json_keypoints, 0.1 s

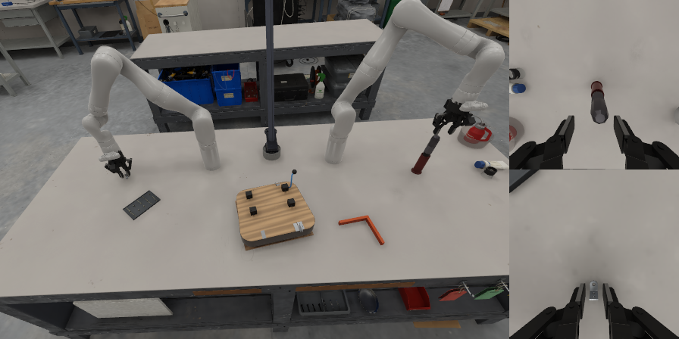R 124 -784 35, 9 3 -100, 26 -97 -1, 25. L 191 732 261, -1 0 -100, 0 -100 0, 56. Camera 1043 -77 929, -71 -2 -71, 2 100 -5
{"right": {"points": [114.0, -787.8, 154.4, 118.4, -762.4, 35.0, 130.1, -806.2, 34.7]}, "left": {"points": [192.4, 731.3, 380.6, 191.3, 693.9, 260.4, 191.3, 769.6, 260.7]}}

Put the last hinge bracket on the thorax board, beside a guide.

{"right": {"points": [114.0, -787.7, 154.7, 120.9, -771.6, 35.3, 127.7, -797.0, 35.1]}, "left": {"points": [192.4, 731.3, 380.7, 191.3, 693.9, 260.5, 191.3, 769.6, 260.8]}}
